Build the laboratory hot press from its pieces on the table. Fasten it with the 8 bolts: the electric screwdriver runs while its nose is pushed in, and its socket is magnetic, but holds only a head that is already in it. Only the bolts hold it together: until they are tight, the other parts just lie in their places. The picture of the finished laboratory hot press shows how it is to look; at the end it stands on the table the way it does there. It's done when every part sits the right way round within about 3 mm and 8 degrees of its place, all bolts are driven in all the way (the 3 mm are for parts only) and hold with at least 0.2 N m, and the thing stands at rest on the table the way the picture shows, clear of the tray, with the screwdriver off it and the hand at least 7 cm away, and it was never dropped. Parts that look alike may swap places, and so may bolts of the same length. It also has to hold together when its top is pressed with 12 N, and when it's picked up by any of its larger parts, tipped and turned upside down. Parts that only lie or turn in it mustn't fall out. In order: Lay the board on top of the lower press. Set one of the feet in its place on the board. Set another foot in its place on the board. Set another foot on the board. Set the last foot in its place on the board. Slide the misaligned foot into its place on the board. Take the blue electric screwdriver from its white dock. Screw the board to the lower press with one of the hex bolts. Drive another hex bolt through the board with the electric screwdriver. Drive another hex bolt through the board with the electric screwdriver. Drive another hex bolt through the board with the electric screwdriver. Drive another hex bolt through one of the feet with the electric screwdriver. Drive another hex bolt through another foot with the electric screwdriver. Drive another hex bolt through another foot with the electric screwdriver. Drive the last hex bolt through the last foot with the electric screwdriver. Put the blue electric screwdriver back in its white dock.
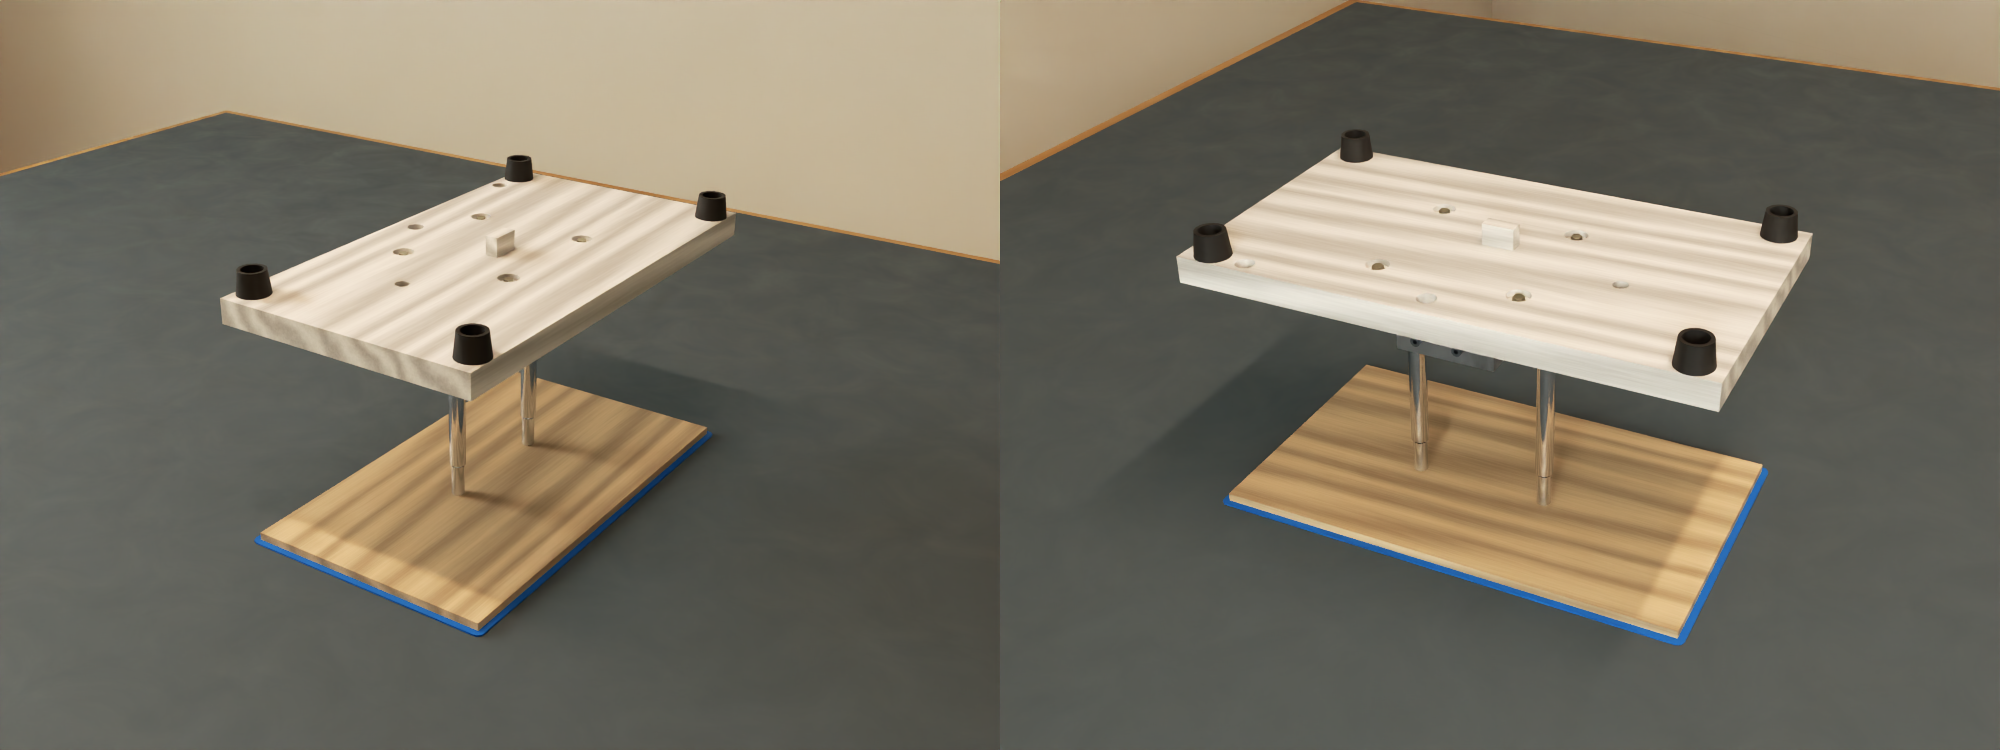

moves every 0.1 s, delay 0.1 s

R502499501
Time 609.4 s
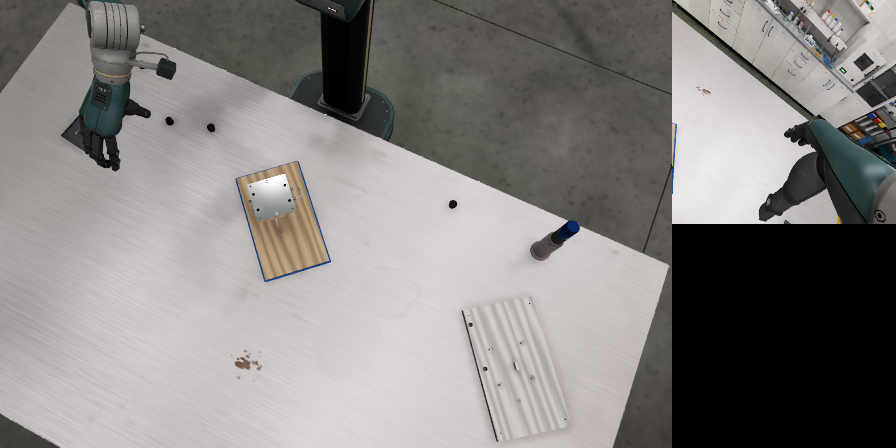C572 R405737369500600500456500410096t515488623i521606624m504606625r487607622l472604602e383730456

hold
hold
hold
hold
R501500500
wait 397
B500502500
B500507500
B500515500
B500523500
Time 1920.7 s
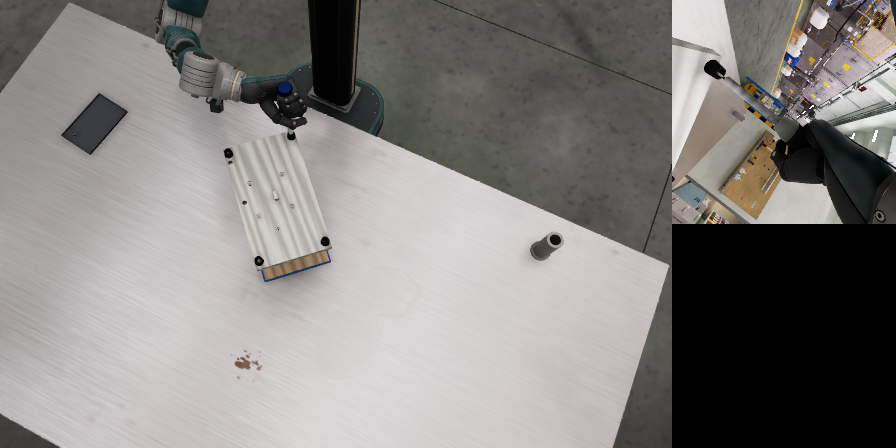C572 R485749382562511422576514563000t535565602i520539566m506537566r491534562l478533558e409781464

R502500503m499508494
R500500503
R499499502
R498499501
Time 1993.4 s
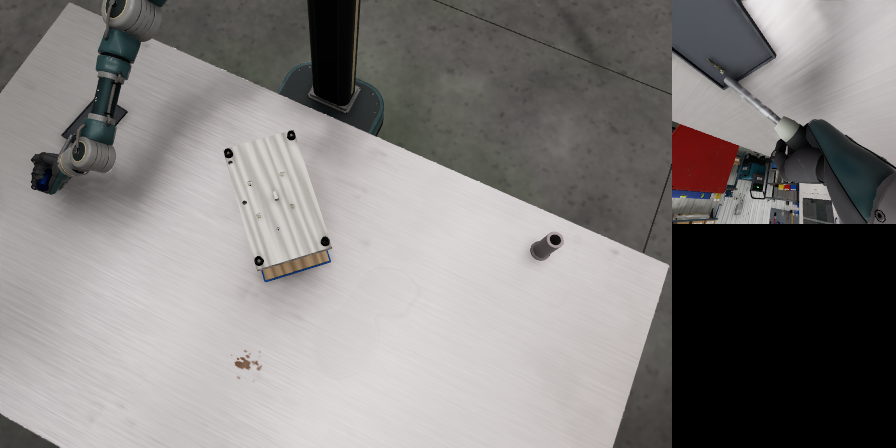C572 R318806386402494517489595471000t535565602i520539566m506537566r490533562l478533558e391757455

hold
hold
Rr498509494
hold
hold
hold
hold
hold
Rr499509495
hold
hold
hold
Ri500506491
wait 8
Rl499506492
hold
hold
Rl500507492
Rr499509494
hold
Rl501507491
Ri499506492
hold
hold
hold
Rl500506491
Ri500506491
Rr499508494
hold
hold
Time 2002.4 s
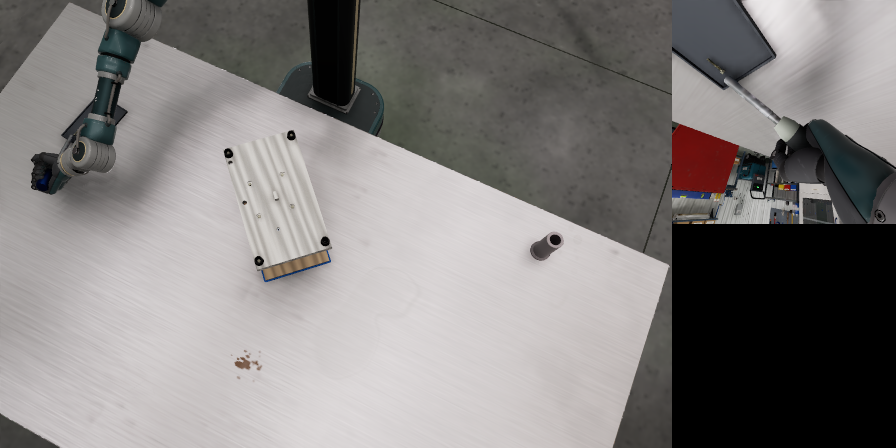C572 R318806386402494517489595471000t535565602i520539566m506537566r491533562l478533558e391757455

hold
hold
hold
hold
Rm500508495
hold
hold
hold
Ri499506492
Rl501507492
hold
Ri500506492
Rm499508495
Rr499509494
hold
Rl500506491
hold
hold
Ri501506492
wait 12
Rr499509495
hold
hold
Rm500509495
Ri500506491
hold
hold
Rl501507491
hold
hold
hold
Rr499508494
hold
hold
hold
hold
hold
hold
hold
hold
hold
Rl500506491
hold
hold
hold
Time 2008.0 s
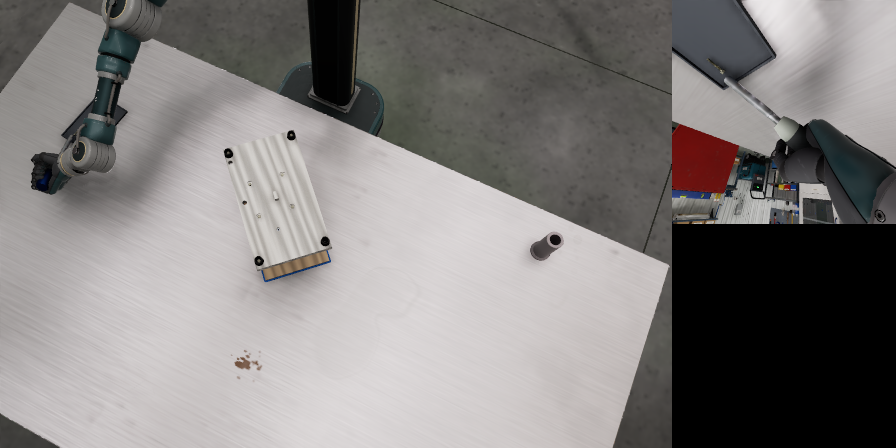C572 R318806386402494517489595471000t535565602i520539566m506537566r490533562l478533558e391757455

hold
hold
hold
Rr498509495
Ri499506491
hold
hold
hold
Ri500506491
Rr499509494
hold
Rl500507492
hold
Ri501506491
hold
hold
Rl501506491
hold
Rr499509494
hold
hold
hold
hold
hold
hold
hold
Rm499508495
hold
hold
hold
Ri500506492
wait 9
Rm500509495
hold
hold
hold
hold
Rr499509495
Rl500506492
hold
hold
hold
hold
hold
hold
hold
hold
Ri499506491r499508494
hold
hold
Ri500506491
hold
hold
Rl501507491
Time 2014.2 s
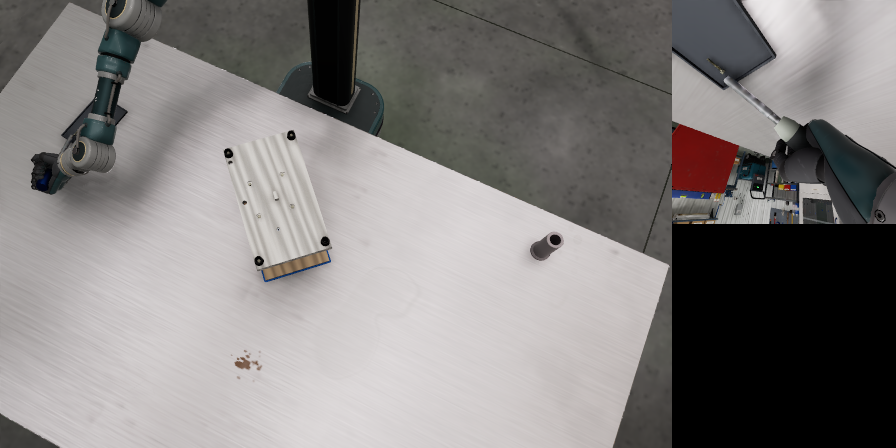C572 R318806386402494517489595471000t535565602i520539566m505537566r491533562l478533558e391757455

hold
hold
hold
Ri501506491
hold
hold
hold
Rl500506491
hold
hold
hold
Rr498509495
hold
hold
hold
Ri500506491m500508495
hold
hold
Rr499509494
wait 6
Rl501507492
hold
hold
hold
hold
hold
Rr499509494
hold
hold
hold
Rm499509495
hold
hold
hold
Rl500506491
hold
hold
hold
hold
hold
Ri499506492
hold
hold
Rr499509495
Ri500506492
hold
hold
hold
Ri501506491
Rm500509495
hold
hold
hold
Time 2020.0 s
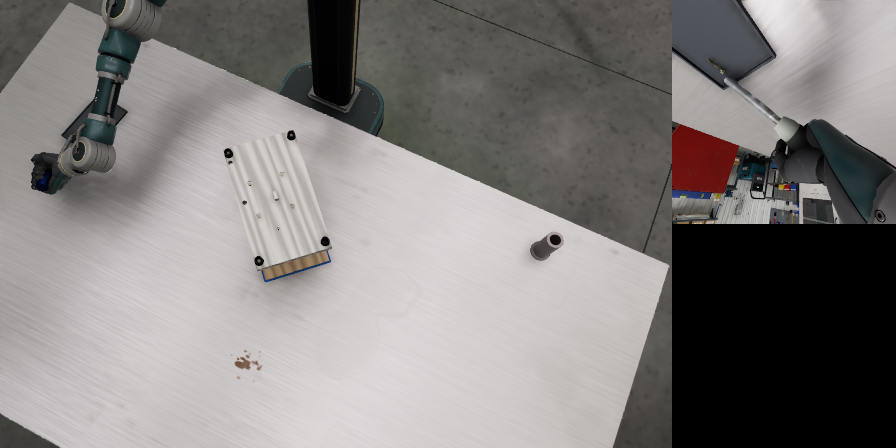C572 R318806386402494517489595471000t535565602i520539566m506537566r491533562l478533558e391757455

Rr499508494
hold
hold
hold
hold
hold
hold
hold
hold
hold
Rm500508495
hold
hold
hold
hold
Rl501507492
hold
hold
Ri500506491r498509495
hold
hold
hold
hold
hold
hold
Rr499509494
Rl500506491
Rm499509495
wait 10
Rr499509494
hold
hold
hold
hold
hold
hold
hold
Rm500509495
hold
hold
hold
hold
hold
hold
Ri499506492
hold
hold
hold
hold
Ri500506491
hold
hold
Ri501506492
hold
hold
hold
hold
hold
Rl501507491
hold
hold
hold
Ri500506491
hold
hold
hold
hold
hold
hold
hold
Rl500506492
Rr499509495
hold
Rm500508495
hold
hold
hold
hold
hold
hold
hold
Rm499508495r499508494
hold
hold
hold
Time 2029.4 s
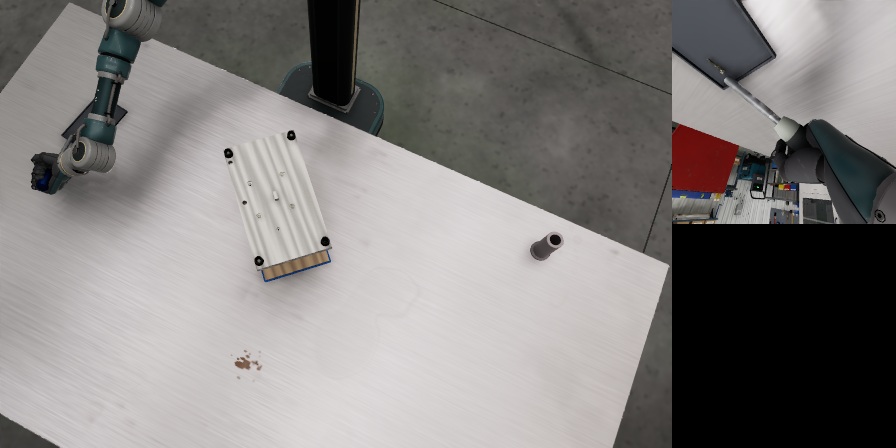C572 R318806386402494517489595471000t535565602i520539566m505537566r490533562l478533558e391757455

hold
hold
hold
hold
Rl501506491
hold
hold
hold
hold
hold
Rr498509495
hold
hold
hold
hold
Rm500509495
Rl500506492
hold
Rr499509494
hold
hold
hold
hold
hold
hold
hold
hold
hold
Rl501507491
Rr499509494
hold
hold
hold
hold
hold
hold
hold
hold
hold
hold
hold
hold
hold
hold
Rl500506492
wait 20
Rl501506491
hold
hold
hold
hold
hold
hold
hold
R501499502499501500500
R500500503499502500500
